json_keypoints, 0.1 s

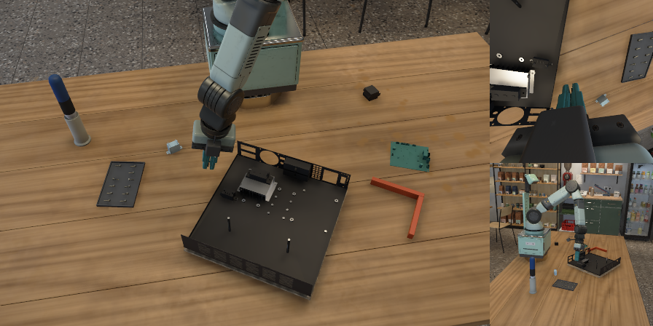R 367 -166 96, -6 -19 -98, -12 -97 20, 6. Camera 1050 -163 892, -64 8 -76, 15 99 -2
{"arm": {"points": [374.2, -143.1, 213.7, 368.4, -153.3, 93.6, 365.2, -178.7, 98.7]}}

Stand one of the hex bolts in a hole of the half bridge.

{"arm": {"points": [395.6, -93.5, 216.7, 382.3, -105.4, 97.4, 387.1, -128.8, 101.7]}}
